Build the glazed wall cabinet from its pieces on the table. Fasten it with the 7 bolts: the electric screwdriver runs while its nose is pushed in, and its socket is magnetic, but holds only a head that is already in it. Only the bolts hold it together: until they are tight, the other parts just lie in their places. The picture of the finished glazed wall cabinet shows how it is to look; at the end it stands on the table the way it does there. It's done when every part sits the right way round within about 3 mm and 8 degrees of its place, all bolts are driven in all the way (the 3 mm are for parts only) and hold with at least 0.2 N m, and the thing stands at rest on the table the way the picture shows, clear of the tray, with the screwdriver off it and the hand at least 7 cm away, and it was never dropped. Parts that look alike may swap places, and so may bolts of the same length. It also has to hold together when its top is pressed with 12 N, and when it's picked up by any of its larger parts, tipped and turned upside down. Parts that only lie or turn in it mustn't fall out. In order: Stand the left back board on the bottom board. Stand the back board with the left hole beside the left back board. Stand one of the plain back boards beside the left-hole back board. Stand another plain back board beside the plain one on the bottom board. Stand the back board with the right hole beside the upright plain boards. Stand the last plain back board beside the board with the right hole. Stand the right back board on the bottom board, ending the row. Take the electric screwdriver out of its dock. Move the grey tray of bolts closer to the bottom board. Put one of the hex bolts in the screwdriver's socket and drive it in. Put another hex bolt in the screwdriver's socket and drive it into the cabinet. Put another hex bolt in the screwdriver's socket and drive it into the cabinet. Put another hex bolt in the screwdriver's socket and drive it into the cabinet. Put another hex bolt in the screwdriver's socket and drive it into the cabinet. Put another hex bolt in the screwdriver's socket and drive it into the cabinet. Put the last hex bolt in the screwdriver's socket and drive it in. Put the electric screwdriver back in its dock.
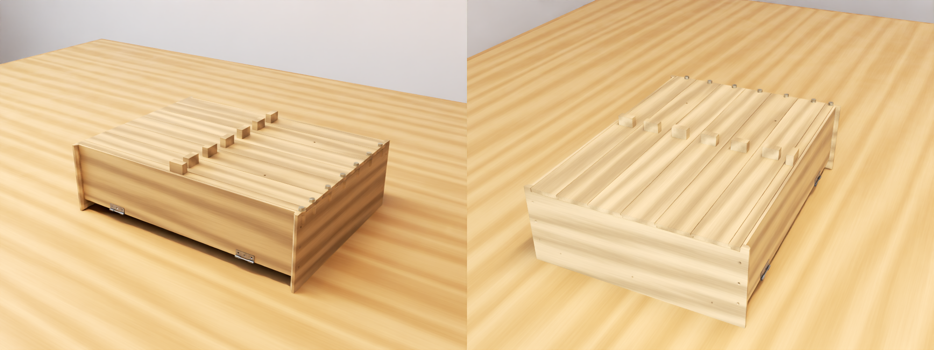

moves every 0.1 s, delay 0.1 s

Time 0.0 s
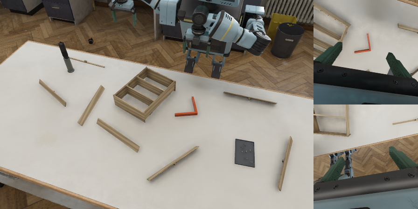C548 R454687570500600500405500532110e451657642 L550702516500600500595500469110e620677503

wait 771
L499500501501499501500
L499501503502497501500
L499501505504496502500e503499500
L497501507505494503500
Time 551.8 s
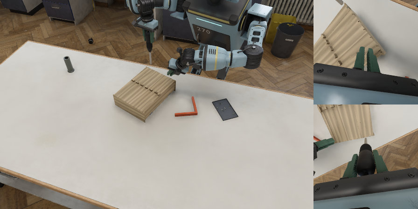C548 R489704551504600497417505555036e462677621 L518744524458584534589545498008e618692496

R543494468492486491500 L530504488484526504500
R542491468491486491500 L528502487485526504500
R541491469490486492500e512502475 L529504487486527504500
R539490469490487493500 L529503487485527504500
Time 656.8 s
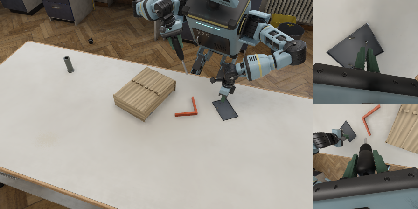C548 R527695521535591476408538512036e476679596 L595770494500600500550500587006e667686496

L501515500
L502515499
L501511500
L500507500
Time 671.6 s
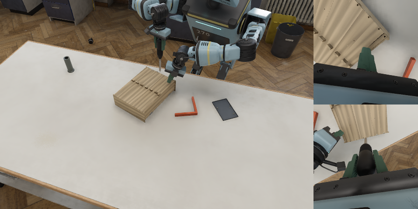C548 R503710542500600499420500560036e469675608 L515752516467594504594534489000e609685501

L500504500
L500503500
hold
hold
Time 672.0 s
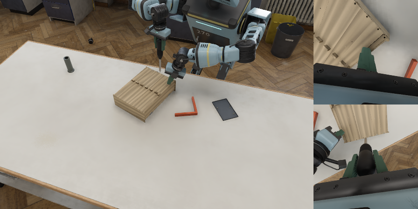C548 R503711542500600499420500560036e469675608 L515754516466594504593534489000e608687501

hold
hold
hold
hold
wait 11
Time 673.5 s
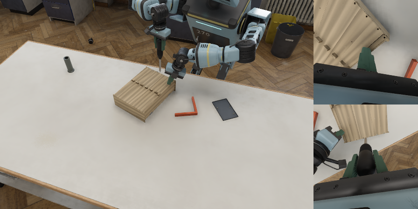C548 R503711541500600499420500560036e469675608 L515755516466594504593534489000e608687501

hold
hold
hold
hold
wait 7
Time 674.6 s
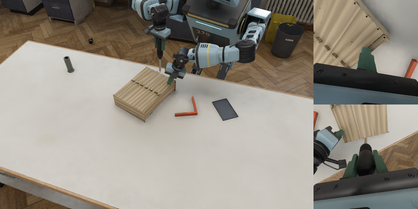C548 R503711542500600499420500560036e469675608 L515755516466594504593534489000e608687501

hold
hold
hold
hold
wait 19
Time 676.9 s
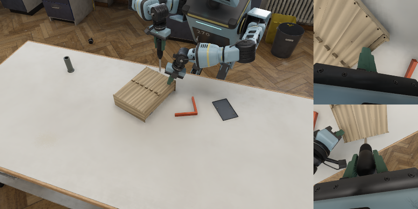C548 R503711542500600499420500560036e469675608 L515755516466594504593534489000e608687501

hold
R501499499
R503501498
R504502497
R504503497
R504502497
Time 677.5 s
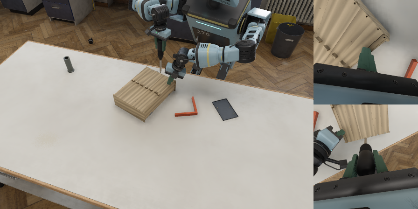C548 R504711541500600499420500560036e470675607 L515755516466594504593534489000e608687501

R503502498
R502501499
R501501500
R500500500
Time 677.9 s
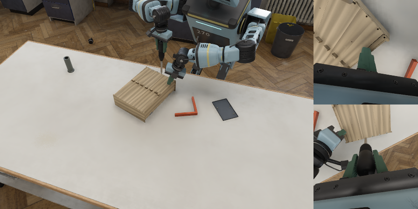C548 R505713540500600500420500560036e470676606 L515755516466594504593534489000e608687501

hold
R500499500
hold
hold
R501499500
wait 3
R499499501
R499499500
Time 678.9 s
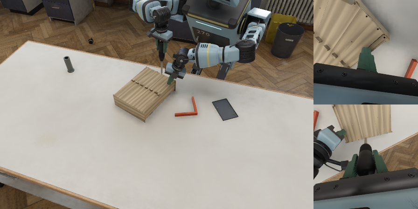C548 R506713540500600499420500560036e470676606 L515755516466594504593534489000e608687501

R499499499
R500499499
R501499499
R502499500
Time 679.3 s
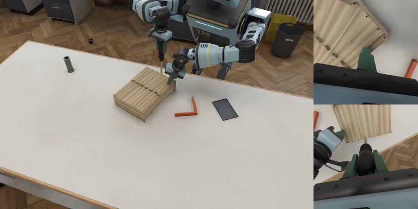C548 R505713539500600499420500560036e470676606 L515755516466594504593534489000e608687501

hold
R500499501
R499499501
R499499501
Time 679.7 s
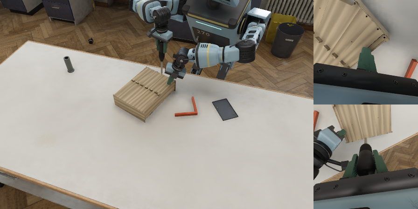C548 R506713539500600499420500560036e470676606 L515755516466594504593534489000e608687501

hold
hold
R501499500
R501500500
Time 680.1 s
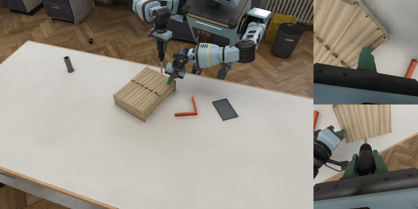C548 R505713540500600499420500560036e470676606 L515755516466594504593534489000e608687501

hold
R500501500
hold
R501501500
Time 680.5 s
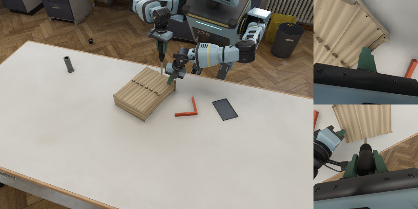C548 R506714540500600499420500560036e470676606 L515755516466594504593534489000e608687501

hold
R501500501
hold
R500500500
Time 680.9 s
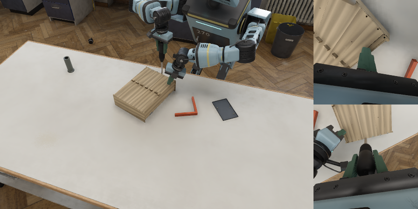C548 R506715540500600499420500560036e470677606 L515755516466594504593534489000e608687501

hold
hold
R501499500
L500500500
hold
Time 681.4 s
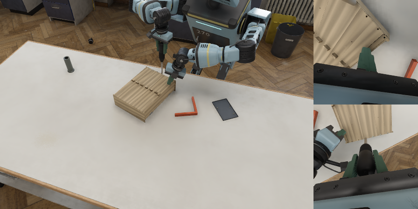C548 R506715540500600499420500560036e470677606 L515755516466594504593534489000e608687501

R500499501
R499499501
R498499500
hold
R500499499
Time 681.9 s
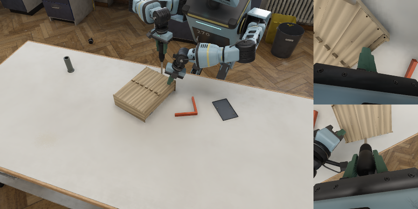C548 R506715540500600499420500560036e470677606 L515755516466594504593534489000e608687501

R501499499
R502499500
hold
R500499501
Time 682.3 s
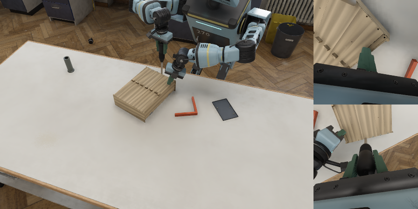C548 R506715540500600500420500560036e470677606 L515755516466594504593534489000e608687501

R499499501
R499500501
hold
hold
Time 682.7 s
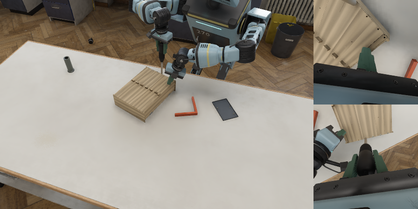C548 R506715540500600499420501560036e469677606 L515755516466594504593534489000e608687501

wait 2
R501500500
hold
R501501500
R500501500
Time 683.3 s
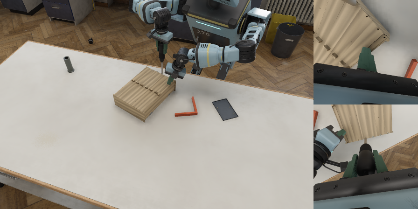C548 R506715540500600499420500560036e470677606 L515755516466594504593534489000e608687501

hold
R500502500
hold
R500499500
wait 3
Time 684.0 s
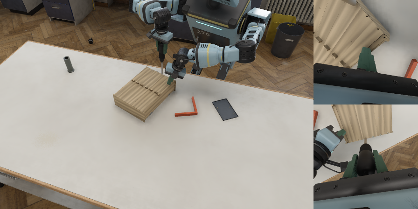C548 R506715540500600499420500560036e470677606 L515755516466594504593534489000e608687501

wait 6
R500501500
R500502500
R500504500
hold
R500504500
hold
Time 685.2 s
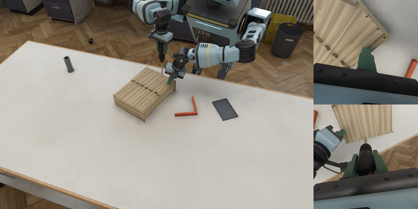C548 R506715540500600499420500560036e470677606 L515754516466594504593534489000e608687501

hold
R500504500
hold
R500504500
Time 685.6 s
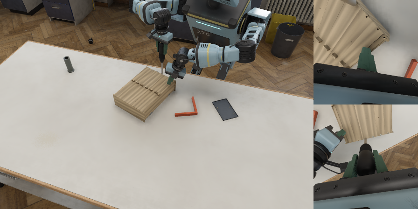C548 R506716540499600499420500560036e470677606 L516755516466594504593534489000e608687501

R500504500
hold
R500504500
R500505500
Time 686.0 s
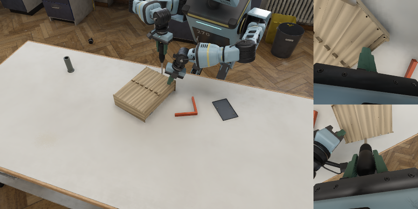C548 R506716540499600499420500560036e469677606 L516755516466594504593534489000e608687501

hold
hold
hold
hold
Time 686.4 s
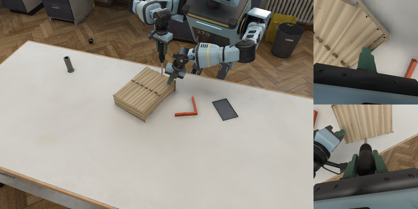C548 R506716540499600499420500560036e469678606 L516754516466594504593534489000e608687501

hold
hold
R500504500
R500505500
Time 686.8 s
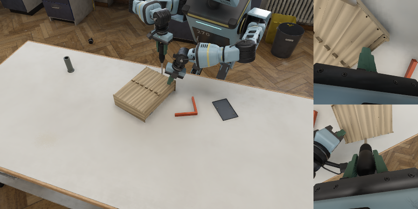C548 R506716540499600499420500560036e469678606 L516754516466594504593534489000e608687501

hold
hold
hold
hold
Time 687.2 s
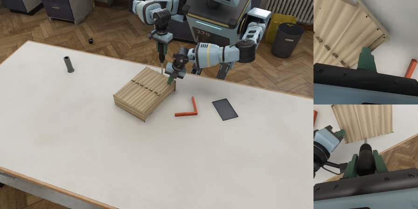C548 R506717540499600499420500560036e469678606 L516754516466594504593534489000e608687501

hold
hold
hold
hold
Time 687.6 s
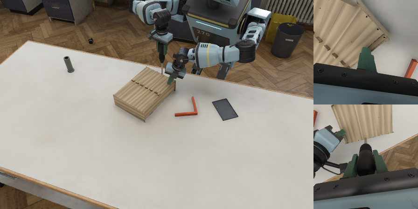C548 R506717540499600499420500560036e469678606 L516754516466594504593534489000e608687501

R500505500
hold
R500504500
hold
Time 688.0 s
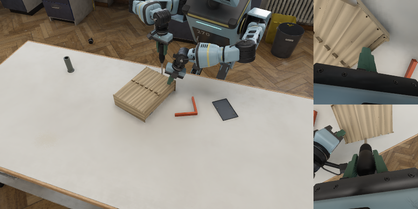C548 R506717540499600499420500560036e469678606 L516754516466594504593534489000e608687501

hold
hold
hold
R500505500
